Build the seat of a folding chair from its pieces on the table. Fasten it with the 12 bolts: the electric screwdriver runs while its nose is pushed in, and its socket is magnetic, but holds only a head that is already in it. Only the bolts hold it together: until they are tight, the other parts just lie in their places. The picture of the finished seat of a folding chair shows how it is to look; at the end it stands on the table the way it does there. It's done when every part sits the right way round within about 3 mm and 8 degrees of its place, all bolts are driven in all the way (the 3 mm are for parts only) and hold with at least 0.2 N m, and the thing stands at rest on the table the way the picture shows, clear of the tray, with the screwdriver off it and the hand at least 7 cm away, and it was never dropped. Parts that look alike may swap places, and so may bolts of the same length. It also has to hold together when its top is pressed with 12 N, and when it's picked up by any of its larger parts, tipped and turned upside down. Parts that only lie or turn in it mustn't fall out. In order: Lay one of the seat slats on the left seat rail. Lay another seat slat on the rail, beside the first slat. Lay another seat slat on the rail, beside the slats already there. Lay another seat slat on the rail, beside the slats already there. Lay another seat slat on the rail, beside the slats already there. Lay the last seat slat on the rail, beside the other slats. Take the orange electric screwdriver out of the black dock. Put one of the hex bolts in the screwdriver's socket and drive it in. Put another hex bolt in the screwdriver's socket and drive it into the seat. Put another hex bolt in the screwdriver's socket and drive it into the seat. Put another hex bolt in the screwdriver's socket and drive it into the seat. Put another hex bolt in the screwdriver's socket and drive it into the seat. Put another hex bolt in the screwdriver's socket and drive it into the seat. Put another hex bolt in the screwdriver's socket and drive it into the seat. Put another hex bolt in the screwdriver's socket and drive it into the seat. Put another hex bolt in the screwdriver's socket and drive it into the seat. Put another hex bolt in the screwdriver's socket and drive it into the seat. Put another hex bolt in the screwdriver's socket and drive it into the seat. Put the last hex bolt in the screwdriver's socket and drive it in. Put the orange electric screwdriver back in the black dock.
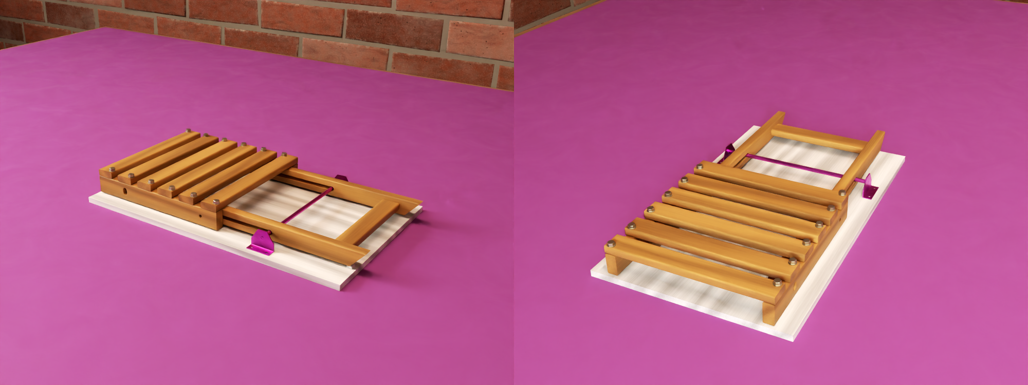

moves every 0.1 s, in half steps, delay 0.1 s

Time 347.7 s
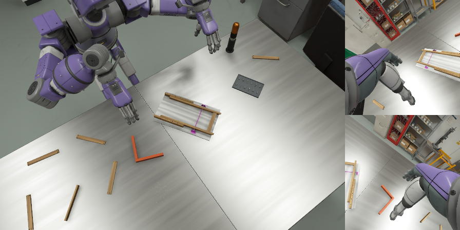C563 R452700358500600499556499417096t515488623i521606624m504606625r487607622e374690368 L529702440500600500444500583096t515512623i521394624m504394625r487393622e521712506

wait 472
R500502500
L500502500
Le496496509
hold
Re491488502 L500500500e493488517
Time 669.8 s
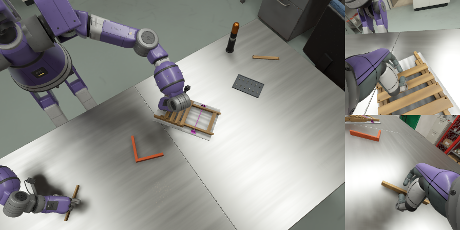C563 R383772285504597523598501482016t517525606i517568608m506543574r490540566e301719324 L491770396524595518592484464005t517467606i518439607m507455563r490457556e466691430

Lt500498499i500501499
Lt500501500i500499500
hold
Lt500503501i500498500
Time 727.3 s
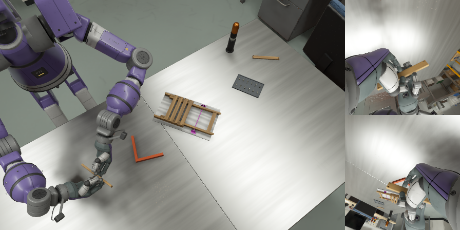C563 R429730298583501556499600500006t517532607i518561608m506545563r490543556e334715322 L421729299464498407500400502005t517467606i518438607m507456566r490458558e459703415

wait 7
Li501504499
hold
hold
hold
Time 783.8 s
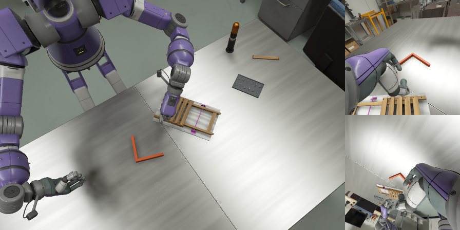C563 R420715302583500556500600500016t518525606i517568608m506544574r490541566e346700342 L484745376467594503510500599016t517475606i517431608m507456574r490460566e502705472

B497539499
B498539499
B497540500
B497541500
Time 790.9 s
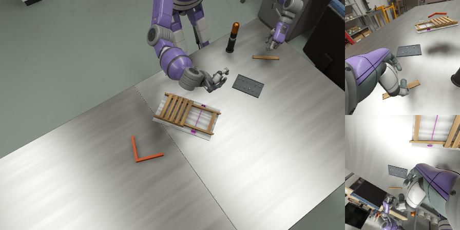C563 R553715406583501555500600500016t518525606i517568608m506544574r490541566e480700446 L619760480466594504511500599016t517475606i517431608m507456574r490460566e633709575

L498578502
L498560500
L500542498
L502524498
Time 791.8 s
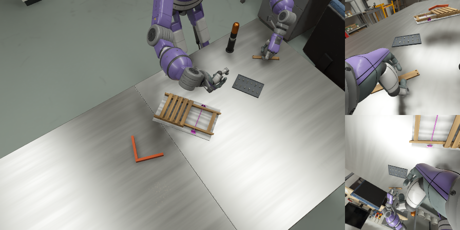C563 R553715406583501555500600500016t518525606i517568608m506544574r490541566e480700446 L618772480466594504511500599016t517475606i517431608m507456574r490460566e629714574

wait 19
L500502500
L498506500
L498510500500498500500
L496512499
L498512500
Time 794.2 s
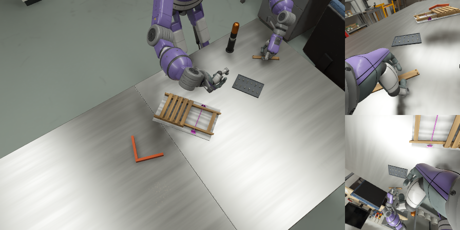C563 R553715406583501555500600500016t518525606i517568608m506544574r490541566e480700446 L618774480466594503510500600016t517475606i517431608m507456574r490460566e628715573

L498512500
L500512500
L498514500
L498512500
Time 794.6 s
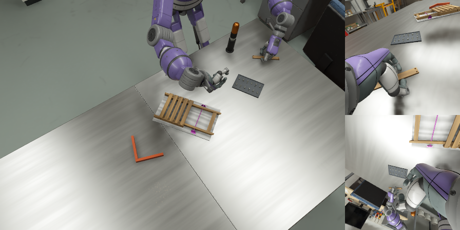C563 R553715406583501555500600500016t518525606i517568608m506544574r490541566e480700446 L618777480466594503510500600016t517475606i517431608m507456574r490460566e627716573

L498510500
L500510500
L500510500
L500500500
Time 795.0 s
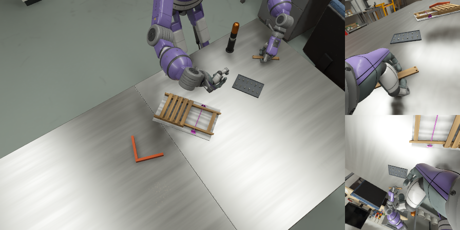C563 R553715406583501555500600500016t518525606i517568608m506544574r490541566e480700446 L618778479466594503510501600016t518475606i517432607m507456574r490460566e626717573

Lt499500501
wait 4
Lt500499500i500501500
hold
Lt500497499i500503499m500500499r500500499
Lt500496499i501504499m500500497r500500497
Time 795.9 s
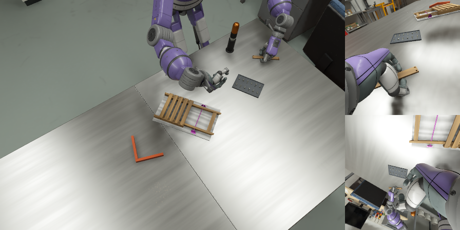C563 R553715406583501555500600500016t518525606i517568608m506544574r490541566e480700446 L618778480466594503510500600013t517473606i517434607m507456573r490460566e627716573

L500500500
Lt500497500m500500497r500500497
Li500502500m500500497r500500497
Lt500498500m500500497r500500497
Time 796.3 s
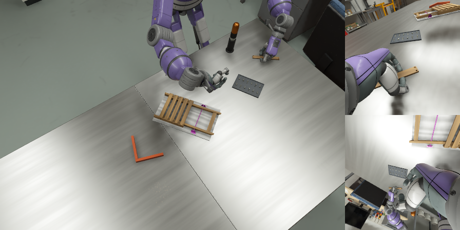C563 R553715406583501555500600500016t518525606i517568608m506544574r490541566e480700446 L618778480466594503510500600008t517470606i518436607m507456570r490459562e627716573

Lt500498500i500502500m500500497r500500497
Lt500498500i500502500m500500497r500499498
Lt500498499i500502499
Lt500498499i500503499r500499499
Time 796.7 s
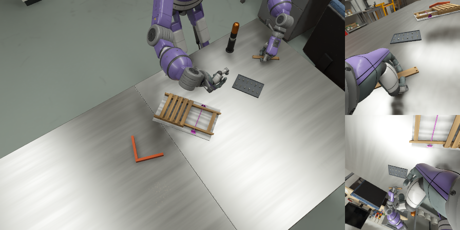C563 R553715406583501555500600500016t518525606i517568608m506544574r490541566e480700446 L618778480466594503510500600006t517468605i518438607m507456566r490459559e627716573

hold
Lt501497500
hold
hold
Lt500497499
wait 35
Li501503499
R502502502498500498500 L500494500t500494497i501506498
R503504505496502497500i500501500 L500482500t500492496i501508497m500499498r500499499
R506506513491504492500 L500462500r500499498
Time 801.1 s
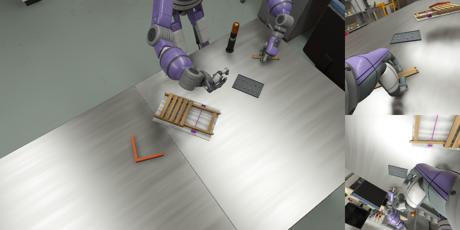C563 R554716406583500555501600498016t518525606i517569608m506544574r490541566e479701447 L618776480466594503510500600005t517467606i518438608m507456565r490458558e627716573

R510510522488506488500t499499500 L500444500t501491496i502509496m500499498
R516514532483506483500 L496432497501496506500
R520516534479508480500 L492426490501492515500m500500499
R522518537477510479500 L485428483503484527500
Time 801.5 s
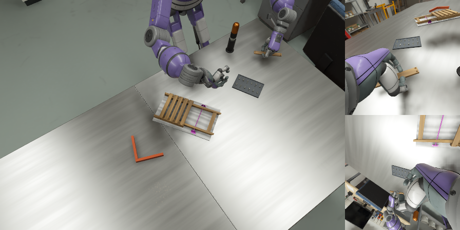C563 R556718411585498552510599488017t517525606i517569608m506544574r490541566e473709454 L617765479463593503508500600006t517467606i519438608m507455563r490457556e630712575

R521518539478510477500t500499500i500501500 L480432476501478537500
R523518541478510477500 L475440469501472547500
R523518539478510477500 L473446458502468555500
R524520537478510477500 L472448456503466558500r500499499
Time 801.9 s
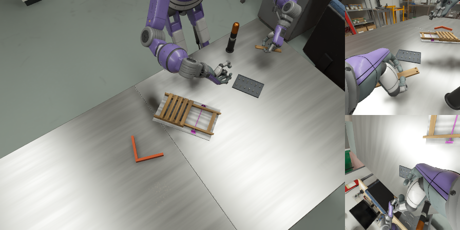C563 R561721419588493547523593471018t517524606i517570608m506544574r490541566e468719465 L612751473439579496491498600006t517467606i519438608m507455563r490457556e630713573

R525522537476510475500 L469448460503466560500
R525526539476510475500 L467450461501464559500
R523528539478510477500 L464458463501464557500
R523532539478510477500 L460462462503464560500
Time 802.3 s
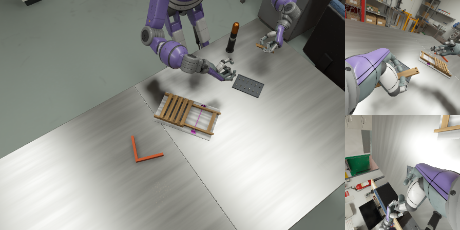C563 R566726426589485543535582454018t517524606i517570608m506544574r490541566e468727477 L604739464415548479469488594006t517467606i519438608m507455563r490456556e625718571

R524532537478510477500 L463466460501466559500
R523534539476510477500 L461468460501464559500
R521532539476510477500 L461468460501464557500e464528499
R524528537479510480500 L462470464502466555500
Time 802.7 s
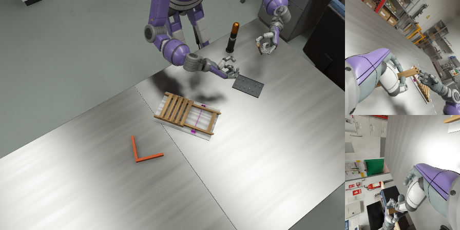C563 R571732434589478540543566439018t517524606i517570608m506544574r490541566e472734491 L596731455410512457456470585006t517467606i519438608m507455563r490456555e617725571

R528524536481510480500 L464472467502468553500
R534514533485506485500 L470478476502474543500
R541504528490504490500e526510523 L477482481500482533500
R545494523495502495500e512502500 L486490489500488520500
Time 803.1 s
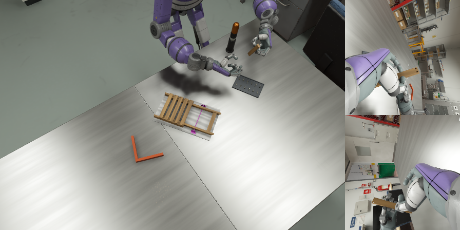C563 R578735441588472538547552429018t517524606i517570608m506544574r490541566e479738501 L590724449422484440453453575006t517467606i519438608m507455563r490456555e609730570

R541490520
R530488514 L496498499502498502500
R520492510500500500500
L500500500t502491496
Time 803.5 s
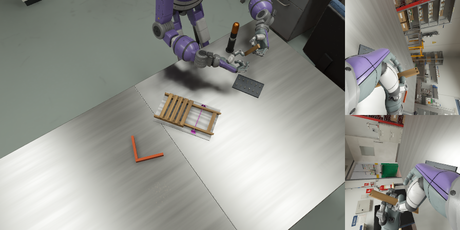C563 R585733444588471538548550428018t517524606i517570608m506544574r490541566e481738500 L588723448425479437453450572006t517467606i519438608m507455563r490456555e607731570

hold
R500500500
hold
hold
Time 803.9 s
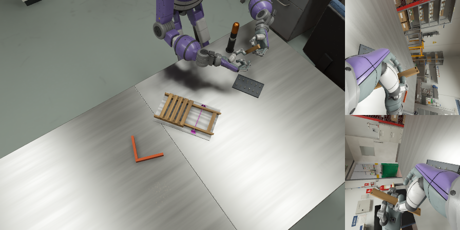C563 R586733445588471538548550428018t517524606i517570608m506544574r490541566e481738500 L588723448425479437453450572006t518468606i519439608m507455563r490456555e607731570

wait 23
R501498504
R502494513
R502490521500502500500
R505484529502502498500
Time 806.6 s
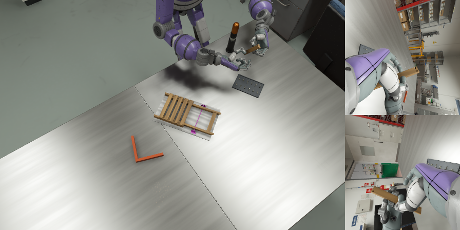C563 R586732447588471538547550428018t517524606i517570608m506544574r490541566e480738501 L588723448425479437453450572006t518468606i519439608m507455563r490456555e607731570

R510482530502502498500
R516484523e499500506
R517488516
R515492509e500500492
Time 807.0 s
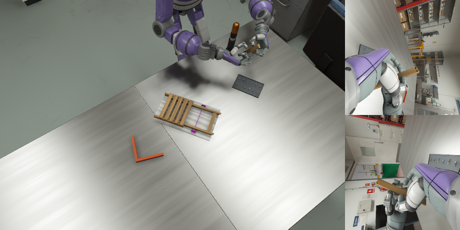C563 R589729452588470536547551427018t517524606i517570608m506544574r490541566e480739503 L588723448425479437453450572006t518468606i519439608m507455563r490456555e607731570

R511496506
R506498503
hold
hold
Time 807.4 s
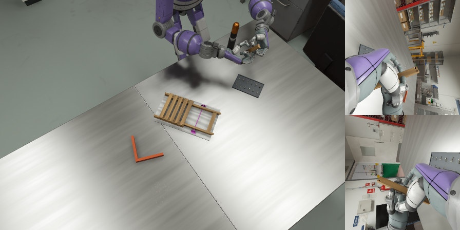C563 R590728453588470536547551428018t517524606i517570608m506544574r490541566e480739503 L588723448425479437453450572006t518468606i519439608m507455563r490456555e607731570

Rt501504500i501495500
Rt500502500i500498499
Rt500504499i500496498m500500497r500500497
Rt500503499i500497499
Rm500500497r500500497
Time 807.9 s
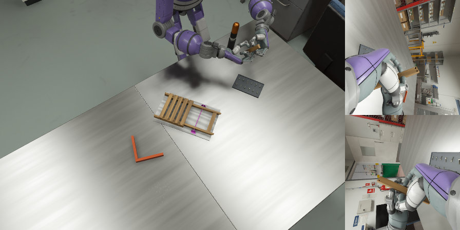C563 R590728453588470537547551428013t517527606i517566607m506544572r490541564e480739503 L588723448425479437453450572006t518468606i519439608m507455563r490456555e607731570

Rt500502500m500500497r500500497
Rt500502500i500498500m500500497
Rm500500497r500500497
Rt500502500i500498500m500500497r500501498
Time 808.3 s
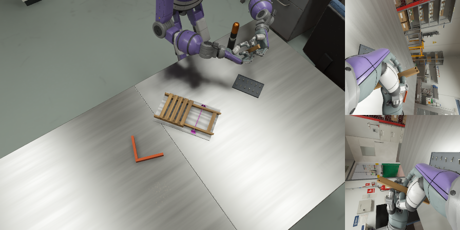C563 R590728453588470537547551428009t517530606i518564607m506544569r490541561e480739503 L588723448425479437453450572006t518468606i519439608m507455563r490456555e607731570

Rt501502500i501497500r500501498 Lt500491496
Rm500501498
Rt500503499i500497499r500501499
Rt500503499i500497499
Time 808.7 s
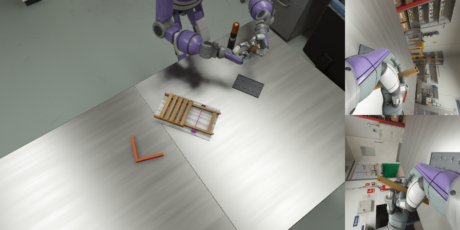C563 R590728453588470537547551428006t518532606i518562607m506545565r490542558e480739503 L588723448425479437453450572006t518468607i519439608m507455563r490456555e607731570

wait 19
Li501508496
hold
hold
hold
hold
hold
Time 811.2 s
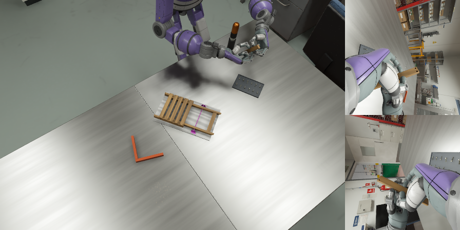C563 R590728453588470537547551428006t517532606i518562607m506545565r490542558e480739503 L588723448425479437453450572006t518468607i518439608m507455563r490456555e607731570

hold
hold
hold
hold
hold
hold
hold
hold
hold
hold
hold
hold
hold
Lt500491495
hold
hold
hold
hold
hold
hold
hold
hold
hold
hold
hold
hold
hold
hold
Ri501496498
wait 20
Rt500503499
Rt500506498i501493497 Li501507496
Rt500507497i501492496m500500499r500500499 Lt500493497i501506498
Rt500508497i501491496m500500498 Lt500498499i500502499
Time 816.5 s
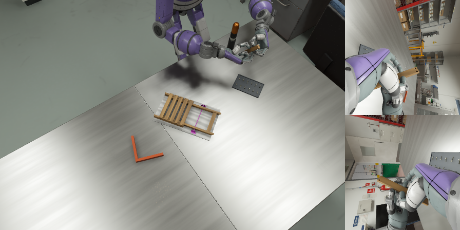C563 R590728453588470537547551428006t517532606i518562607m506545565r490542558e480739503 L588723448425479437453450572006t518468606i518439608m507455563r490456555e607731570

Rr500501498 Lt500501500i500499500
Lt500502500
Rm500500499 Li500498500
hold
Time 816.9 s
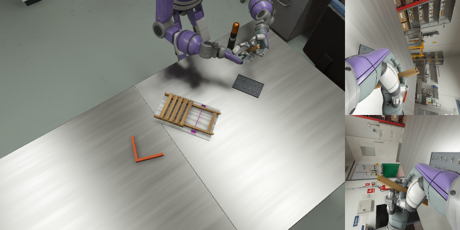C563 R590728453588470537547551428006t517532606i518561607m506545563r490543556e480739503 L588723448425479437453450572008t518469607i518438608m507455563r490456555e607731570

Lt500502500i500497500
L505502505t500505502i500496500
L512504510t500503500i500498500
L526508521t499503500i499497500m500501504r500502504
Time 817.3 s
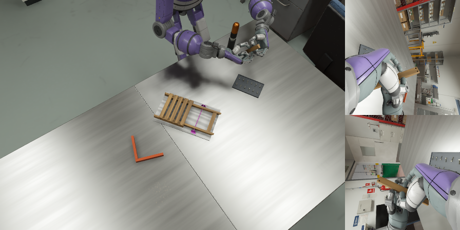C563 R590728453588470537547551428006t517532606i518561608m507545563r490543556e480739503 L589723448425479437453450572013t518473608i518434608m507455563r490456555e608731571

L539510532m500502507r500501505
R498500500 L551514544500500498500m500502507r500501505
R493502497496500501500t501509496 L555514551501502494500m500500506r500501505
R476504487489496504500 L560514550503506486500m500499504r500501505
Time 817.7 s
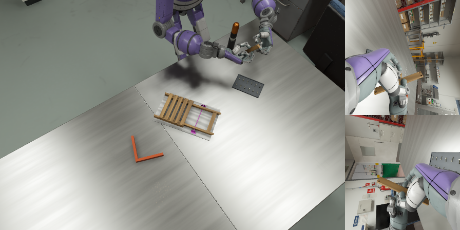C563 R590728453588470537547550428006t517532606i518561608m507545563r490543556e480739503 L598726455425480437452450572015t517475607i517432608m507457570r490458561e612727579

R459504480480492508500 L555512543506510477500r500502504
R437504468471488511500 L543508533508512467500m500500502
R416504458463486513500 L537504529510516459500
R404504449456482516500 L532500526511518455500
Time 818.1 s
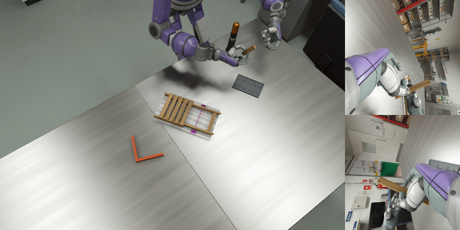C563 R580730448587483546549541423006t517532606i518561608m507545563r490543556e470735496 L608729464419497442449456574016t517475607i517432608m507457574r490460566e620721584

R400504448454480518500 L530498524513518454500
R402504447452482517500 L526500523513518452500
R400506446452482517500 L526498523513518452500
R398504450452480517500 L528498522511518451500
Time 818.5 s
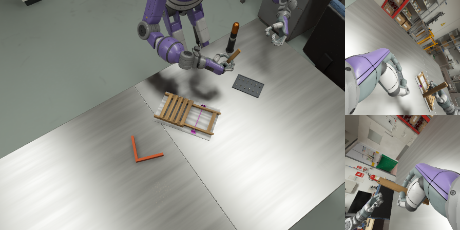C563 R557732437580515558556519419006t517532606i518561608m507545563r490543556e458728487 L614730470417534455445469578015t517475607i517432608m507457574r490460566e629711585

R397504452452480517500 L526500521511518453500
R399512452452482519500 L526504521513518454500
R403520453454482520500 L526506523513518452500
R403526455454480518500 L526510523514518450500
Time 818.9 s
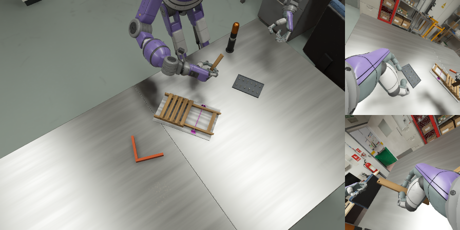C563 R535736427568545558565501424006t517532606i518561608m507545563r490543556e450720481 L620732475429563469447481583015t517475607i517432608m507457574r490460566e635704585

R406528460454480518500 L526514523513518452500
R409532462456482518500 L525514521513518454500
R408536460454482518500 L525514521511518451500
R406538460456482518500 L523516521511518453500
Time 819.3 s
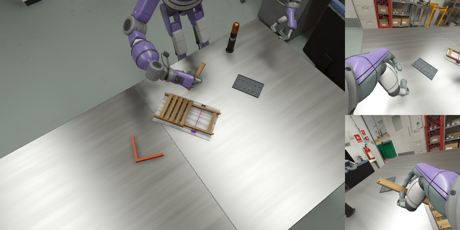C563 R518742420556567550574488434006t517532606i518561608m507545563r490543556e445715479 L626735480449584482452489587015t517475607i517432608m507457574r490460566e637699585

R404540459456482518500 L522518523513518452500
R404542459456482518500 L522516523513518454500
R406542460456482518500 L520516522513516456500
R408544458456484516500 L517514519510514459500
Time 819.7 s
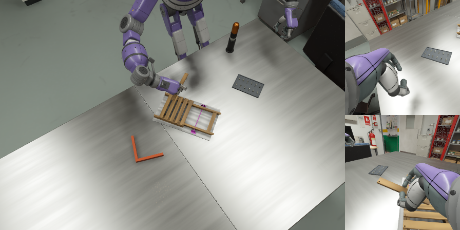C563 R494752410539587529585478451006t517532606i518561608m507545563r490543556e443712477 L632739485482598495462497593015t517475607i517432608m507457574r490460566e639697585

R420544460461484515500 L512512514508512469500
R435546469469488512500 L508508510506508479500
R451548479478492510500 L507504507505504487500
R474546489487496506500
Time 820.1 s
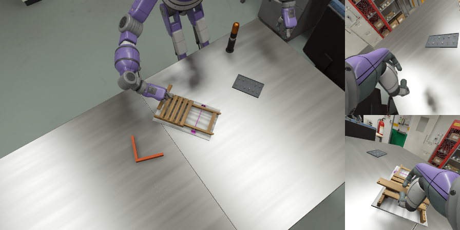C563 R481761403531594513590476463006t517532606i518561608m507545563r490543556e444711474 L635741488498600500468500595015t517475607i517432608m507457574r490460566e639696586

R489540496493498505500
R498530498
R502522498
R502512498
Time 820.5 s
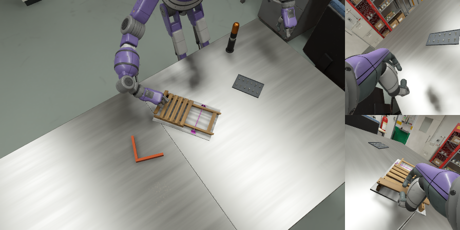C563 R479769402528595510591476466006t517532606i518561608m507545563r490543556e446712473 L635741488500600501468499595015t517475607i517432608m507457574r490460566e639696586

hold
hold
hold
hold
Ri501493497
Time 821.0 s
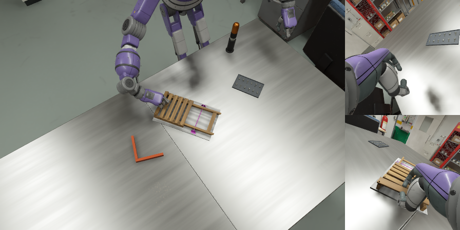C563 R479769402528595510591477466006t517532606i518561608m507545563r490543556e447712473 L635741488500600501468499595015t517475607i517432608m507457574r490460566e639696586

Rt501508496
Rt501507496i501494497
Rt501506497
Ri501494497
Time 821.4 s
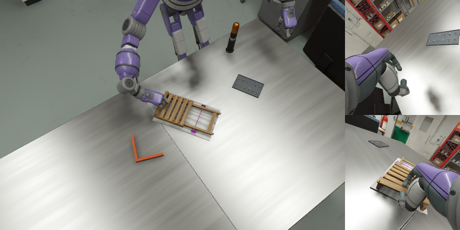C563 R479769402528595510591477466006t517532606i518561608m507545563r490543556e447712473 L635741488500600501468499595015t517475607i517432608m507457574r490460566e639696586

hold
hold
Rt500505498i501495498
hold
hold
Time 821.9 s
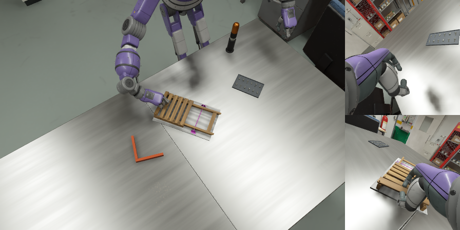C563 R479769402528595510591477466006t517532606i518561608m507545563r490543556e447712473 L635741488500600501468499595015t517475607i517432608m507457574r490460566e639696586

hold
hold
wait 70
Rt501505498
hold
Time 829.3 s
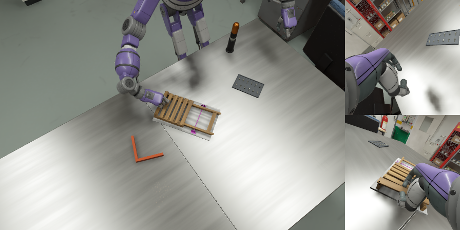C563 R479769402528595510591477466006t517532606i518561608m507545563r490543556e447712473 L635741488500600501468499595015t517475607i517432608m507457574r490460566e639696586

hold
hold
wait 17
Rt500505498
hold
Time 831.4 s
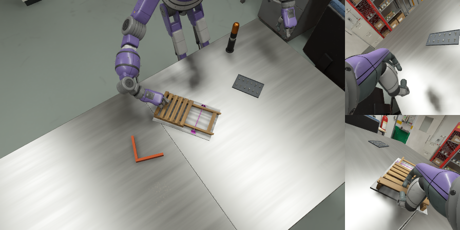C563 R479769402528595510591477466006t517532606i518561608m507545563r490543556e447712473 L635741488500600501468499595015t517475607i517432608m507457574r490460566e639696586

hold
hold
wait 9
R498500500504500501500
R498498498510500502500
